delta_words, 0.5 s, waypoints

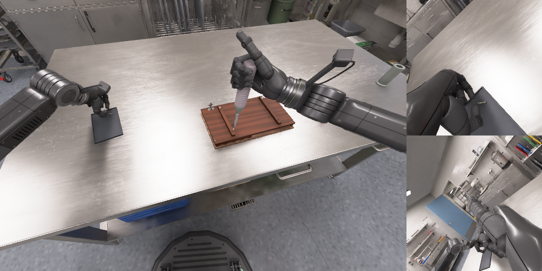R 47 214 322, -97 -6 -23, -23 -13 97, 0, tips 65 95 80, 22 34 65, 5 31 59, -11 28 55, -27 36 70. L -362 469 442, 3 100 0, 17 0 -99, 4, tips 17 -33 106, 18 -61 108, 7 -44 74, -10 -40 66, -21 -39 60. Base. Camera 489, 1 82 58, 100 -1 0

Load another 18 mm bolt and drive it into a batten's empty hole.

R left 3 down 2 near 4 tipaway 0t498501500i500502496m500504497r500503496l500501496 L right 0 open 1t500500500i500500500m500500500r500500500l500500500 B500500500
